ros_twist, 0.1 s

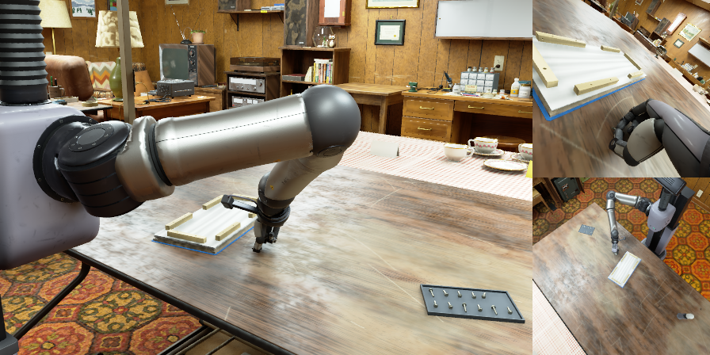R 462 -86 -2, -12 22 -97, 88 47 0, 0, tips 15 33 90, 16 44 91, 5 37 59, -8 34 53. Base. Camera -301 -706 438, 76 59 -27, 62 -79 1

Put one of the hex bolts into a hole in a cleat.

twist: {linear: {x: -0.003, y: 0.002, z: 0.081}, angular: {x: -0.34, y: -0.14, z: 0.09}}
gripper: {position: 0.000}
thumb: {thumb_x: 0.000, thumb_y: 0.000, thumb_z: 0.000}
index: {index_x: 0.000, index_y: 0.000, index_z: 0.000}
middle: {middle_x: 0.000, middle_y: 0.000, middle_z: 0.000}
ring: {ring_x: 0.000, ring_y: 0.000, ring_z: 0.000}
cmd_vel: {linear: {x: 0.000, y: 0.000}, angular: {z: 0.00}}
